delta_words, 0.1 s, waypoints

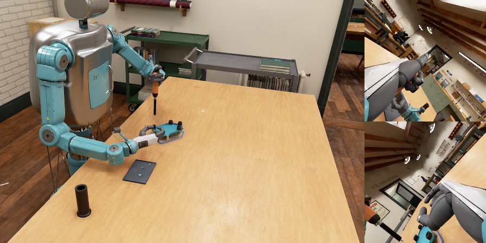R -85 644 1218, 28 -18 94, 95 -5 -29, 5, tips 17 33 107, 18 61 108, 7 43 74. L -141 459 1310, -60 -13 -79, -80 6 60, 0, tips 66 -94 80, 22 -36 64, 5 -34 61. Base. Camera 783, 2 45 89, 100 -4 0

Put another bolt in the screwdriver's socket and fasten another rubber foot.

R right 0 tipaway 0 close 1t500500500i499499500m500500500 L left 8 down 27 away 21 cw 1t498498500i500496495m500494494 B500501500
